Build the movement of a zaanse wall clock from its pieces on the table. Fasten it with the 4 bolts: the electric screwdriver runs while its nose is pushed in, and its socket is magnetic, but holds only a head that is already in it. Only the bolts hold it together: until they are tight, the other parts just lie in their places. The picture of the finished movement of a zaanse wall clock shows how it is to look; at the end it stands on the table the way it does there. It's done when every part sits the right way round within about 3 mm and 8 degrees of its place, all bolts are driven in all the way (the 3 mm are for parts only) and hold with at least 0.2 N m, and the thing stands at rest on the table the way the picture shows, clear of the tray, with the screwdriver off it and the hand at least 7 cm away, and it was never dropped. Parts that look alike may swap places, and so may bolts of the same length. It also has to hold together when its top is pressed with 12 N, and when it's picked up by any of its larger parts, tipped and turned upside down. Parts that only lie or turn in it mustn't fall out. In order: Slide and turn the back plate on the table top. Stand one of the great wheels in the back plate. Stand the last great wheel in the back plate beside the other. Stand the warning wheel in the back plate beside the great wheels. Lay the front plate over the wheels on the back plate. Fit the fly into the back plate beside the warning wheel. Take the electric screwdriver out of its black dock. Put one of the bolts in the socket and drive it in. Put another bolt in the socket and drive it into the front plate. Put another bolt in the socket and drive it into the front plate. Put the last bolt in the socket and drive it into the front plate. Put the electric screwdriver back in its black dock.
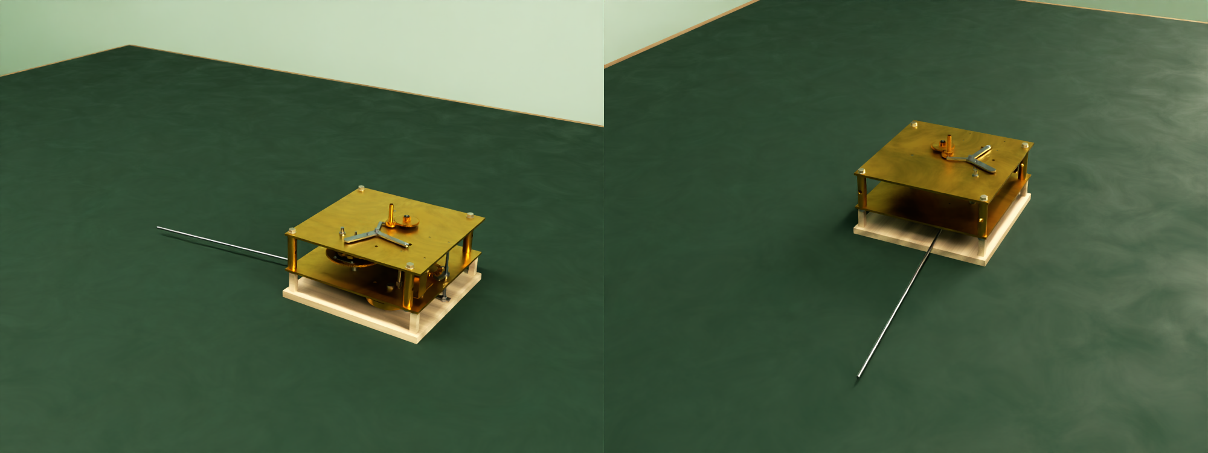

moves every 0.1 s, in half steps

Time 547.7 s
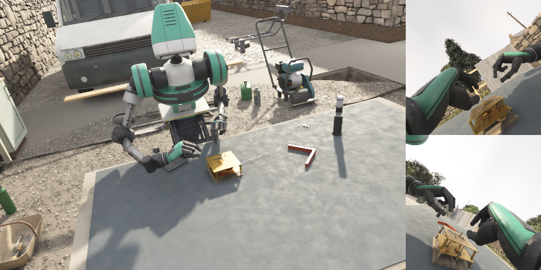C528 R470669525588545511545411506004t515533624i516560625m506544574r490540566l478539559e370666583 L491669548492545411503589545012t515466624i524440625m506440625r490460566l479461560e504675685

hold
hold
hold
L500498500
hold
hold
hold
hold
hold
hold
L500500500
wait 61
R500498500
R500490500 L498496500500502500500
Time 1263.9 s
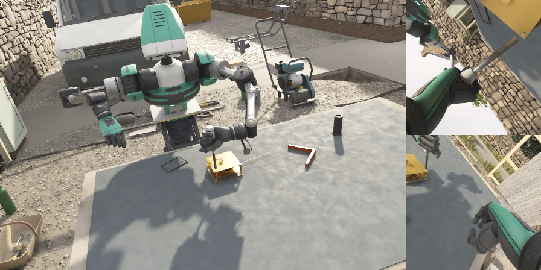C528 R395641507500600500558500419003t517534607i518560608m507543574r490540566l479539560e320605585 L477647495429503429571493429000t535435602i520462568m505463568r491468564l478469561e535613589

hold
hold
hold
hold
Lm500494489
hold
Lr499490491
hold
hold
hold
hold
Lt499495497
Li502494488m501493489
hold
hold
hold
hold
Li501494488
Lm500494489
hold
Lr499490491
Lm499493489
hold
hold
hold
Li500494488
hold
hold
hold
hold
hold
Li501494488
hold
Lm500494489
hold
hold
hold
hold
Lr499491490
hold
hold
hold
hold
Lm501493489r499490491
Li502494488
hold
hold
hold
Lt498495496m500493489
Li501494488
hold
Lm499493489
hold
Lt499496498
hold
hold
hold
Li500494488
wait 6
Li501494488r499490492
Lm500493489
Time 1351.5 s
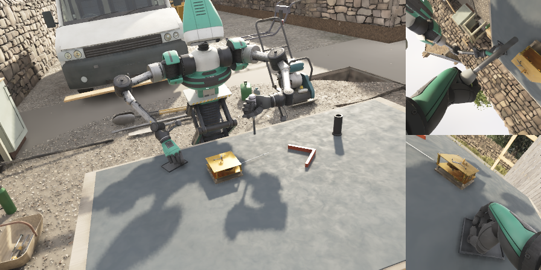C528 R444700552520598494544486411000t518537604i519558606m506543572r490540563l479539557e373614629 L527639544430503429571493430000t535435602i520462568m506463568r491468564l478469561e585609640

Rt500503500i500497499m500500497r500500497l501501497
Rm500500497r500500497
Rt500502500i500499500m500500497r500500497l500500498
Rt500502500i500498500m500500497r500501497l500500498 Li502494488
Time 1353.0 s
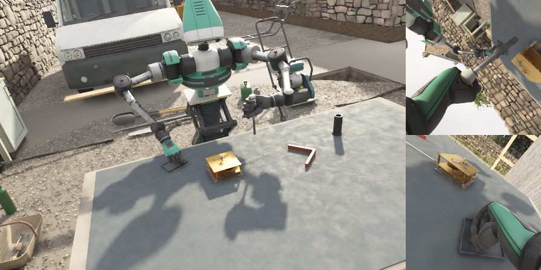C528 R444700552520598494544486411000t518541604i519554606m506545563r490543556l478542551e373614629 L527639544430503429571493430000t535435603i520462568m506463568r491468564l478469561e585609640

R500498502 Lt499495496
R500496500
R500492500i501496498
R500486502
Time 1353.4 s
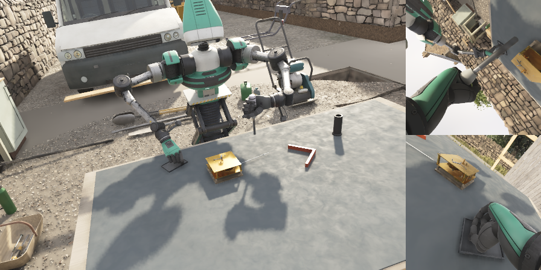C528 R444699552520598495544486411000t518541605i519554607m506545563r490543556l478542551e373613629 L527639544430503429571493430000t535435602i520462568m506463568r491468564l478469561e585609640

R497482503 Lr498490491
R493480502t500504499 Lt498495497i500494488
R495482503
R498488501
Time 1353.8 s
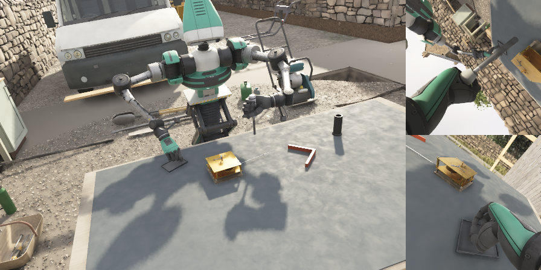C528 R443696553520598494544486411000t518541605i519554607m506545563r490543556l478542551e371613631 L527639544430503429571493430000t535435602i520462568m506463568r491468564l478469561e585609640

hold
R498498500 Li501494488
hold
hold
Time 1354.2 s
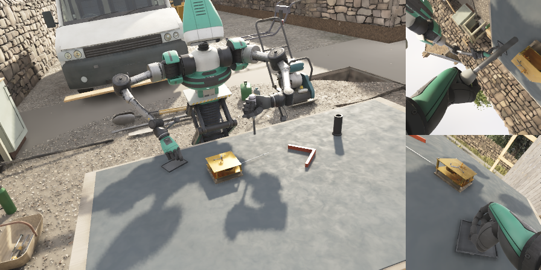C528 R443695553520598495544486411000t518541605i519554607m506545563r490543556l478542551e371612631 L527639544430503429571493430000t535435602i520462568m506463568r491468564l478469561e585609640

hold
Rt501503498
hold
hold
hold
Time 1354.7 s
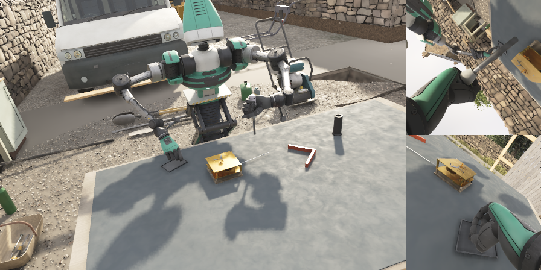C528 R443695553520598495544486411000t518541605i519554607m506545563r490543556l478542551e371612631 L527639544430503429571493430000t535435602i520462568m505464568r491468564l478469561e585609640

Lr499490491
Lm499494488
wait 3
Li502494488
hold
R500492500
R502486500498500500500 Lm500494489
R503476503496496501500 Lt499495497i501494488
R507470506491492502500
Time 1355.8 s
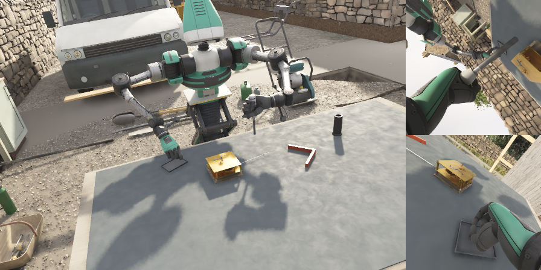C528 R443693553519598493545485412000t518541605i519554607m506545563r490543556l478542551e370612632 L527639544430503429571493430000t535435602i520462568m505464568r491468564l478469561e585609640

R513462507486488505500
R518462511482486506500
R524466512477482509500
R525472515475478508500
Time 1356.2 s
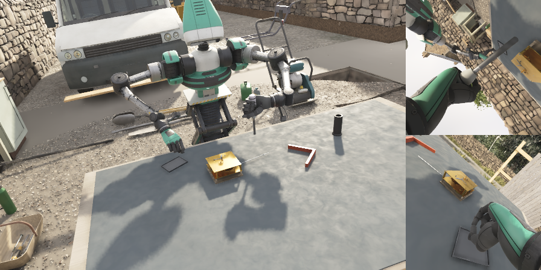C528 R446685554516597483554477419000t518541605i519554607m506545563r490543556l478542551e369612635 L527639544430503429571493430000t535435602i520462568m505464568r491468564l478469561e585609640

R525472515473476510500
R526472513471474509500
R526472513471476509500 Lm500493489
R526472513473476510500
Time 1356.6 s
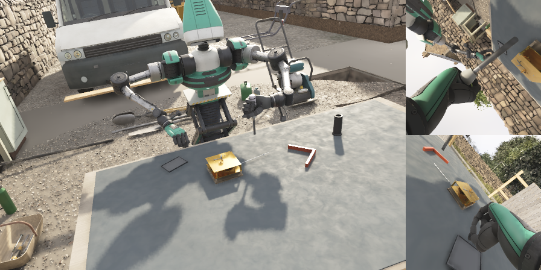C528 R452680556514593467568466435000t518541605i519554607m506545563r490543556l478542551e368612638 L527639544430503429571493430000t535435602i520462568m505464568r491468564l478469561e585609640

R527472515473476510500
R527474515471476509500
R525476515471476509500 Lr500490491
R526474513473476510500
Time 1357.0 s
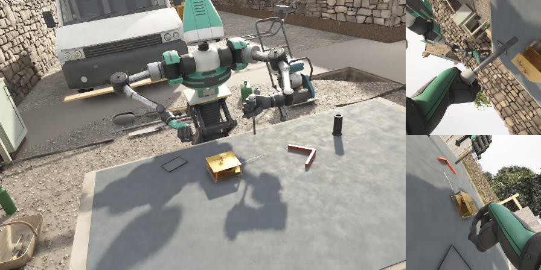C528 R457674558515586451580460455000t518541605i519554607m506545563r490543556l478542551e367612639 L527639544430503429571493430000t535435602i520462568m505463568r491468564l478469561e585609640

R524474512473476510500
R526476513473476510500
R526480513471476509500
R526480511471474509500 Lt499496497r499490491
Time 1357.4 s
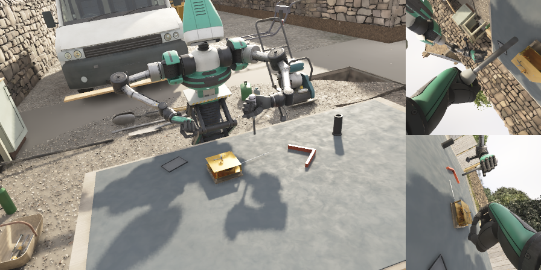C528 R462669560519576438589460478000t518541605i519554607m506545563r490543556l478542551e367612640 L527639544430503429571493430000t535435602i520462568m505463568r491468564l478469561e585609640

R526484513471474507500 Li500494488
R528488513473476508500
R529496516473476510500 Lr498491491
R530496514470476511500
